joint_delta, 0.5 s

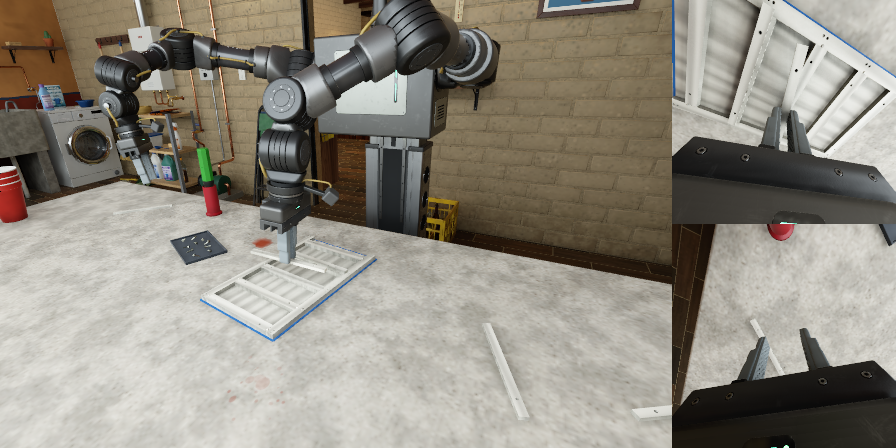R joints 117 60 -136 81 -72 25 -19, 482 -550 117, -6 14 -99, 80 60 3, 44. L joints 100 -3 -127 70 -53 22 -97, 601 34 53, 2 -7 -100, 99 10 2, 11. Torso joints 664. Base. Camera 1094 434 388, -79 -46 -40, -49 87 -3

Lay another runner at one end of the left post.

R500528486428499426298500 L491453491421446545329489 T494
